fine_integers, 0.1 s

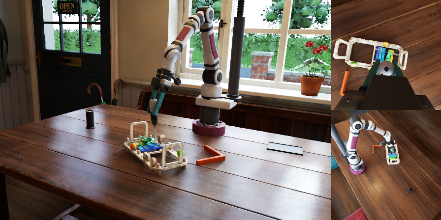R 397 -105 176, 31 -16 -94, -45 -89 0, 35. Camera 1375 488 471, -85 -46 -24, -49 87 3
39692,-10531,17633,29279,-6936,5301,3462

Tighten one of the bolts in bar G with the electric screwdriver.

39691,-10526,17842,29275,-6933,5310,2472
